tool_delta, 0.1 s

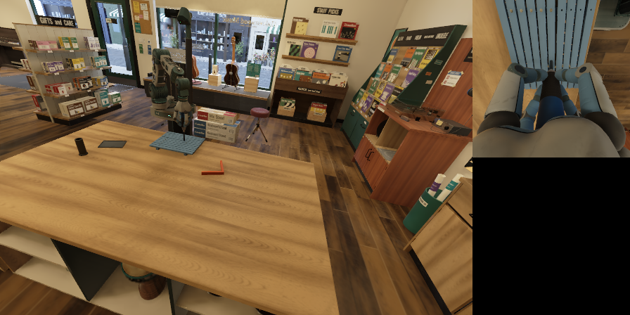R -309 528 1280, -2 100 2, 85 0 53, 25, tips 0 -23 156, 23 0 155, 0 22 156, -21 0 156. Base. Camera 695, 5 51 86, 99 -10 0

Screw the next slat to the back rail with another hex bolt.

R488512499500499500485t499516492i475497485m494477486r528497483 B500500500
